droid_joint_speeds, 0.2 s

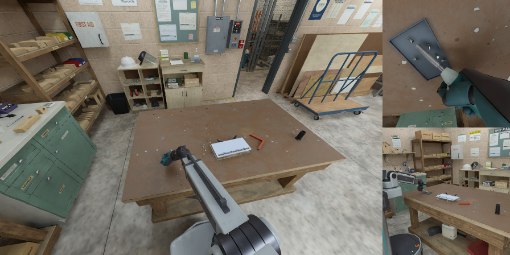R joints -14 71 44 48 -49 131, 633 270 75, 66 74 -16, -35 12 -93, 0, tips 36 65 102, 19 31 74, 5 28 74, -8 26 68, -20 27 68. Torso joints 645. Base. Camera 36 157 872, 73 -13 -67, -18 -98 0

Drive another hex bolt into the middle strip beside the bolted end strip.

[0.02, -0.01, 0.005, 0.04, -0.03, -0.08, 1.00, 0.000, 0.000, 0.000, 0.000, 0.000, 0.000, 0.000, 0.000, 0.000, -0.007, 0.000, 0.000, 0.000, 0.000, 0.000, 0.000, 0.000, 0.000, 0.00]
